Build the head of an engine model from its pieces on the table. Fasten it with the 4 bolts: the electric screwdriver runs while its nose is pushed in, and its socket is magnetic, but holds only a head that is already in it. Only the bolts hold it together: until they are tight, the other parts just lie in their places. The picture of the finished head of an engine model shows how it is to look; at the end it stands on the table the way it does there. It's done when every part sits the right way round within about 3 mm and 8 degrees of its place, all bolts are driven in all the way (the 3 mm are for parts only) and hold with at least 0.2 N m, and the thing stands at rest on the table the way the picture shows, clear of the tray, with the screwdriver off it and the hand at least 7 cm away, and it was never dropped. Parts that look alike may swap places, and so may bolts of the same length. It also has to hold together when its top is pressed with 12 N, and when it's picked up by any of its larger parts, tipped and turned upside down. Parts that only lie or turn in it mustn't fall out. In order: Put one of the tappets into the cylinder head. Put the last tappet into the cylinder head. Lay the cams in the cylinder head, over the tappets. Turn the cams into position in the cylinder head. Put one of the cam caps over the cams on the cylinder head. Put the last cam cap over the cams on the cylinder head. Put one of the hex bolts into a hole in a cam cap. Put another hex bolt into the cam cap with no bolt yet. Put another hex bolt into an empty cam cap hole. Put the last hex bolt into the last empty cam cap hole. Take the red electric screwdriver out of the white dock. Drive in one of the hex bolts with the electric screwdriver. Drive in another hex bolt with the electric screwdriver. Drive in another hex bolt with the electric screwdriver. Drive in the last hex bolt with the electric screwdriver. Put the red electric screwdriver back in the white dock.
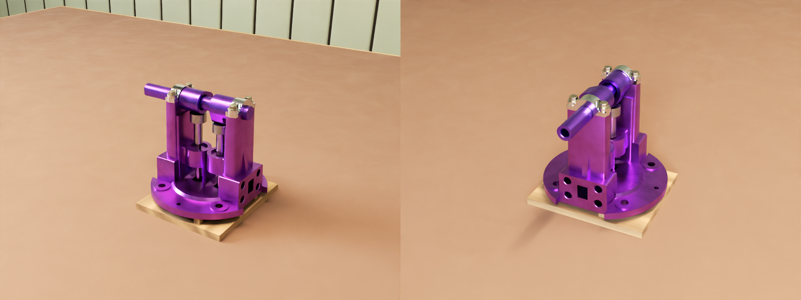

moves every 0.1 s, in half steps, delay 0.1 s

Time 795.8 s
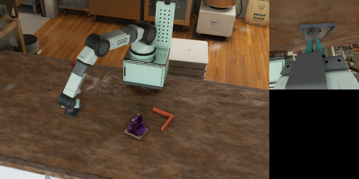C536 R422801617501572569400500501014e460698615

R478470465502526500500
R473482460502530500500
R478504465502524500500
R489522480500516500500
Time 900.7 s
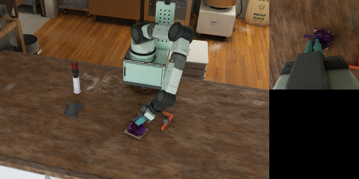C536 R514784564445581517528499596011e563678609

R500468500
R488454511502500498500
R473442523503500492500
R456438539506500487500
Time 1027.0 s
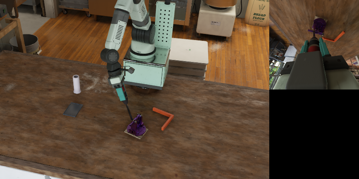C536 R495752575530593480512517598036e502636636

R491438507
R475436521501500504500
R444462545505498507500
R421484566507498509500
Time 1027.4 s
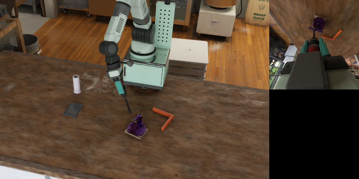C536 R491741579528594481512517598036e504631643

R415492577507500509500
R414492581507500511500
R412494583507498511500
R412496581507498509500
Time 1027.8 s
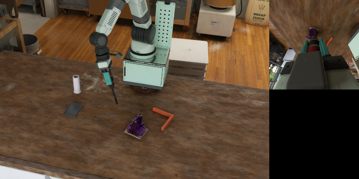C536 R473739595522597485510513599036e501629650

R414500583507498509500
R418502582505498509500
R423500580505500509500
R423498580507500511500
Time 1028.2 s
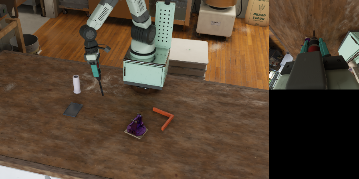C536 R455740612515598489508509599036e496629653

R425494575507498511500
R423494580507498509500
R424494589507498509500
R433496592507498511500
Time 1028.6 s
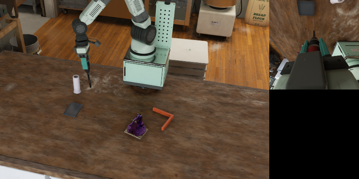C536 R438739630509599494507505600036e491629656

R443494597507500511500
R446494600507500511500
R444496601505500511500
R451516578505498507500
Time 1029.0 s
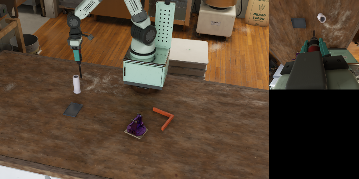C536 R425738650501600499506501600036e488630661

R468548546503498504500
R483572522
R493582509
R499580504
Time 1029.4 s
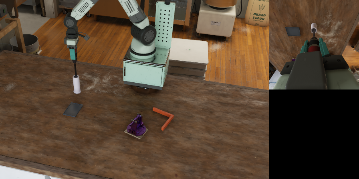C536 R419749660498600501505499600036e477635659

R502574500
R502560500
R502550500
R502534498
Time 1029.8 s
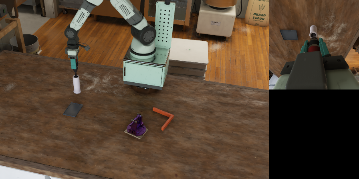C536 R419764661498600501505499600036e469641657

R500518498
R500506498
hold
hold
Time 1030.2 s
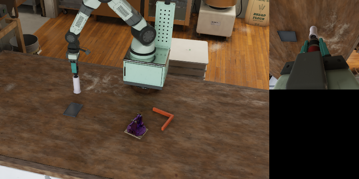C536 R419768660498600501505499600036e467643657

R500498500
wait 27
R498502498
R499506494
R499508496
R500508498
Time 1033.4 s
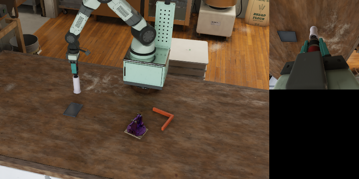C536 R419770659498600501505499600036e466644656

R500508500
R500508500
R500508500
R500508500
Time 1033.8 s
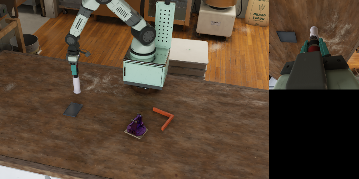C536 R419772659498600501505499600036e464645656

R500508500
R500508500
hold
hold
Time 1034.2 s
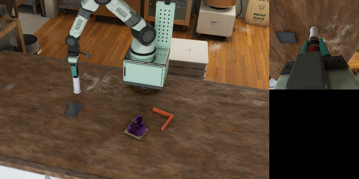C536 R419773659498600501505499600036e464646656

hold
hold
hold
R502506498500500500522
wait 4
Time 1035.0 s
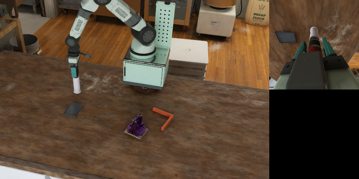C536 R419774659498600501505499600058e463646656

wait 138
R500490500
R500478500
R500456500
R500436498
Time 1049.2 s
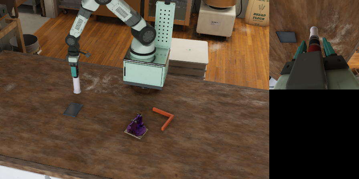C536 R419771659498600501505499600058e467643656

R500422500
R502418500
R513426480498496500500
R528440453498488500500
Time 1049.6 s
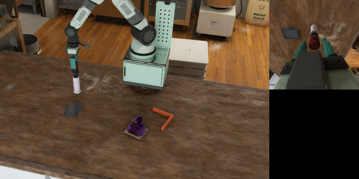C536 R420754659497600500505500600058e478635658

R542462429496480497500
R552480414494476497503
R559488405494474497500
R559490409495474495493
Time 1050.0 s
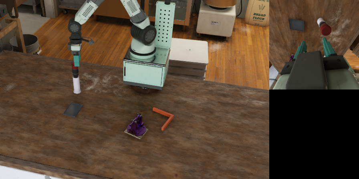C536 R429747643499600497490503599058e488631657

R561490409495472495500
R564492412494472497483
R570496415494472497500
R571498419494474497491
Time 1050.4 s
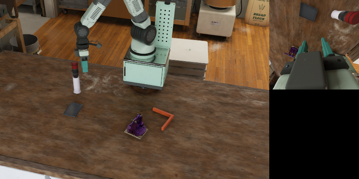C536 R443745624502600493470507595044e494629654

R577500424494476497500
R580500428494476497494
R583504426496474497500
R579508424496474497497
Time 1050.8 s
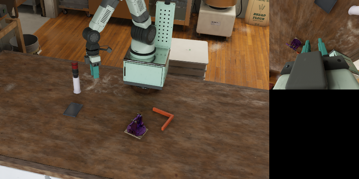C536 R458745609505599491455510589029e498629652

R579514422496474497500
R576520427496476497500
R574528431496476497500
R570536433496476497500
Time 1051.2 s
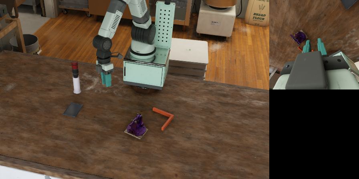C536 R477749592509599490438513577026e502632643

R563544434496476497500
R561552434496478497503
R557558437496480497500
R557562437496480499500
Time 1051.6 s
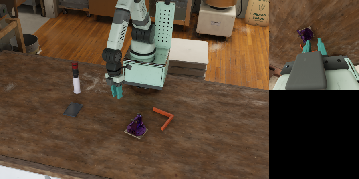C536 R490759578512599490426516565028e501639631

R555562437496480499495
R553558438498482500500
R541554449498486498500
R531552464498490500500
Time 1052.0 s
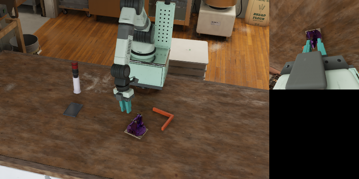C536 R502771565514599490418517554024e503650617

R517546478498494500500
R512538489
R506526497
R504512499
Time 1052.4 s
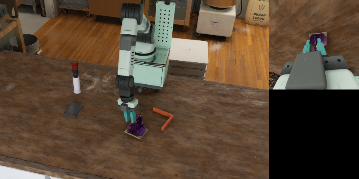C536 R505781561515598490416518551024e503656612

R502504500
hold
hold
hold
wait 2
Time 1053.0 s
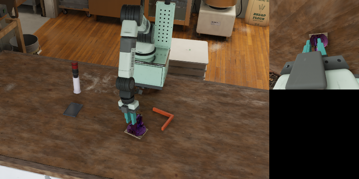C536 R506782561515598490416518551024e503656612

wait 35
R502502500
R502506500
R502512500
R502516500
R502518500
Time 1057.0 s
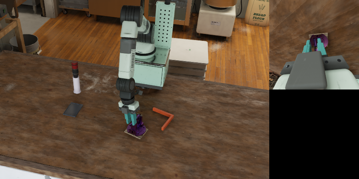C536 R506784561515598490416518551024e503658611

R502514500
hold
R500502498
hold
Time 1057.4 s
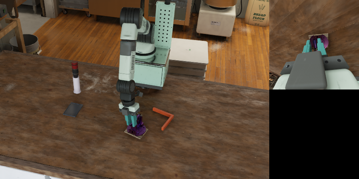C536 R507786561515598490416518551024e502659610

R500500500
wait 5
R500500500500500500476
hold
hold
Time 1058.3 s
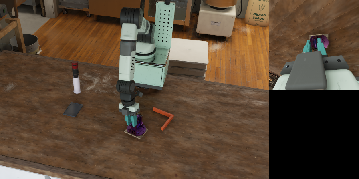C536 R507786561515598490416518551019e502659610

hold
hold
hold
hold
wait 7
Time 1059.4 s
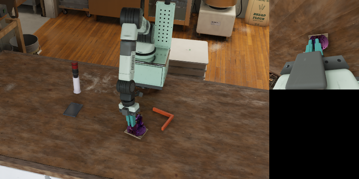C536 R507786561515598490416518551010e502659610

hold
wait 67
R500502500503500504500
R500502500508500513500
R500504500511500520500
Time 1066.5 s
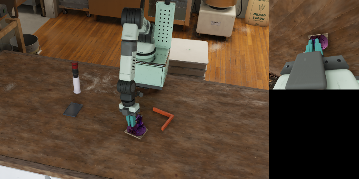C536 R506786561511599493415513551010e507659609

R500504500513500522500
R500502500513500522500
R500502500511500522500
R500502500508500515500
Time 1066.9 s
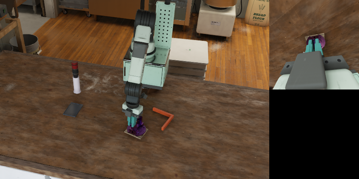C536 R506786561496600501414496551010e519661606

hold
hold
hold
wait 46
R502502500500500500515
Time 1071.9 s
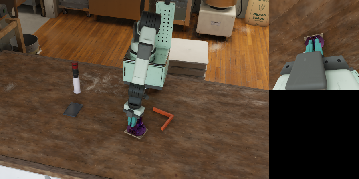C536 R506786561492600504415491551010e524662606

R502502500500500500511
hold
hold
hold
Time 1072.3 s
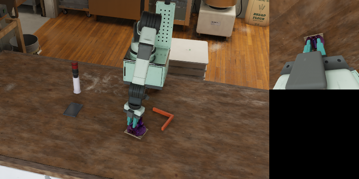C536 R507786561492600504415491551021e525662605

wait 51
R500490500
R502478500
R502458498
R503440496
R502426498
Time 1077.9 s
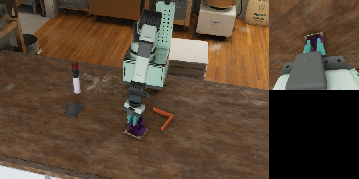C536 R507780561492600504415491551021e525657609

R500422500
R498424502
R497432504
R500444502
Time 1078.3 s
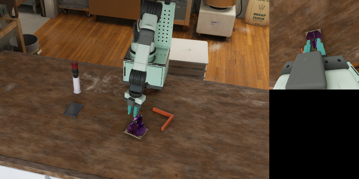C536 R507764561492600504415491551021e525648617

R500460502
R500476502
R500488500
hold
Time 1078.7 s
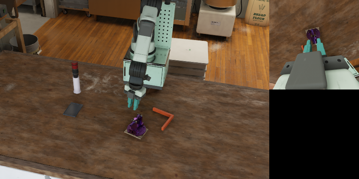C536 R507756561492600504415491551021e525645620

R500498500
hold
hold
hold
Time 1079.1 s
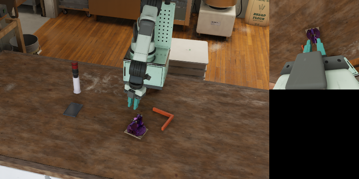C536 R507756561492600504415491551021e526645620

hold
hold
hold
hold
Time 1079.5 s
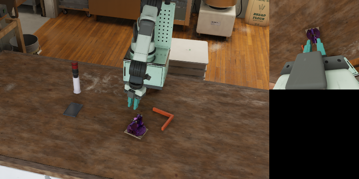C536 R507756561492600504415491551021e525645620

hold
hold
hold
hold
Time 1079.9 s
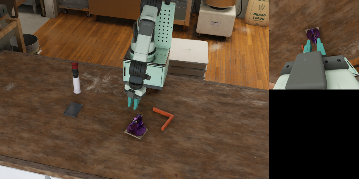C536 R507756561492600504415491551021e525645620

done
